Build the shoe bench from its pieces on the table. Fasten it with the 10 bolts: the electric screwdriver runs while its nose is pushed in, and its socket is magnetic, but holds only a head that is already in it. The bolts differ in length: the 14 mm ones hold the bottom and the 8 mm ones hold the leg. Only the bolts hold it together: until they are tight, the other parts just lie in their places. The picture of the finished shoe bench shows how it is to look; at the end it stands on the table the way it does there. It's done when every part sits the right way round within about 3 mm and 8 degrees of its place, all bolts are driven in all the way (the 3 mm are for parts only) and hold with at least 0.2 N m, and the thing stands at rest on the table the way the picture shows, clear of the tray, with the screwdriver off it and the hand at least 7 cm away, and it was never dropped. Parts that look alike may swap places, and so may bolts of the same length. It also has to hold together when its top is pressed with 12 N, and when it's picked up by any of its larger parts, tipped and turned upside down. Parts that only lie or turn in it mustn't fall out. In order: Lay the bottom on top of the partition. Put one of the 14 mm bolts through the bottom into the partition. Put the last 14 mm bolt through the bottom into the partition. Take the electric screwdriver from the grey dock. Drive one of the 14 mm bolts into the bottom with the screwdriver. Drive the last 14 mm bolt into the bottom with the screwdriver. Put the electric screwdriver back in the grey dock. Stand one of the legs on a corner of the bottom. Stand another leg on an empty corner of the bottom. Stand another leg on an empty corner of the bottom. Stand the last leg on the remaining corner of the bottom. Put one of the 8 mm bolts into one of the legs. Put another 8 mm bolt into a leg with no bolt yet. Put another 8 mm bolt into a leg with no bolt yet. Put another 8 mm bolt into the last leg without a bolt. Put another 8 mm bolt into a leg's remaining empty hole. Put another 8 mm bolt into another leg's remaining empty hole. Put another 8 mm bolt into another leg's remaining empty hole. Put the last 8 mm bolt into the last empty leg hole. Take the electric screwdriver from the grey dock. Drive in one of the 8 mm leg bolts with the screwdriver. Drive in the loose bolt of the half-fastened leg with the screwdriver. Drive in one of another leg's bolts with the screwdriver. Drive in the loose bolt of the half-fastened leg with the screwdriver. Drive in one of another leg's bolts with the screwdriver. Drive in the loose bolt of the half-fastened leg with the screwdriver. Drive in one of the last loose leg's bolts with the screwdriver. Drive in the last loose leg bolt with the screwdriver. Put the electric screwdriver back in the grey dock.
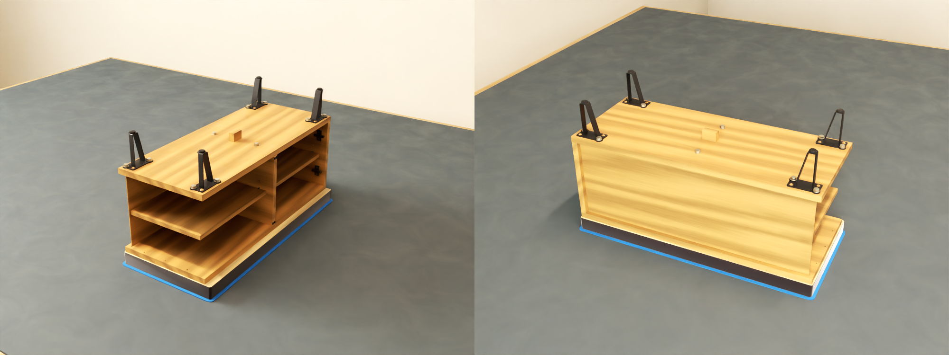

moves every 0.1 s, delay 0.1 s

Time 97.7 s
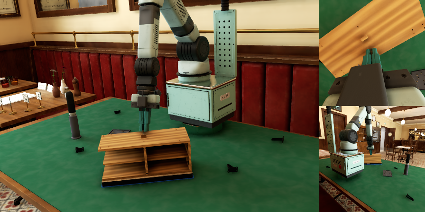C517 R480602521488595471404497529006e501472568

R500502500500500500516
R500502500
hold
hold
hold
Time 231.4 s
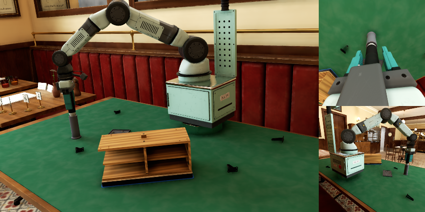C517 R389596607501600500494500600056e459493604

R500455496500494500500
R501460492501487501500
R502470488501479501500
R502482485502472501500
R501490483502468500500
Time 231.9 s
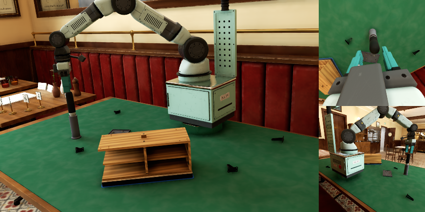C517 R390576603499600501472498596056e466484603

R501494482502468500500
R501497482501469500500
R501500482501468501500
R501502482501468501500
R502505482501469500500
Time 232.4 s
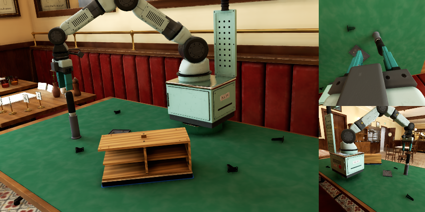C517 R391574594496600503423495563056e467483603

R502507482501469500500
R503510483501468500500
R503512483500468500500
R504515483500468500500
R504519484500469500500
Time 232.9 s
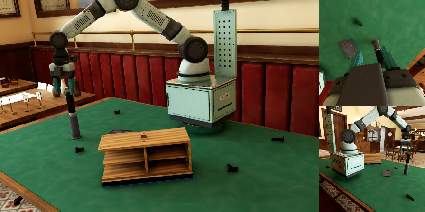C517 R393579584495600501401495510056e466484603

R505524482500468501500
R505532483500469501500
R506540484499470501500
R505546488499475501500
R504550490499482501500
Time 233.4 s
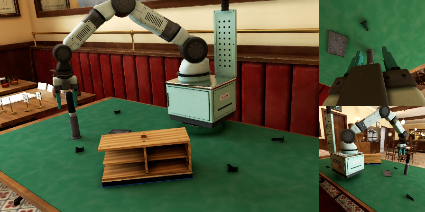C517 R396595576494600498411493455056e460492604

R503552493499488500500
R502549496499493500500
R502542498
R501531499500499501500
R500518500
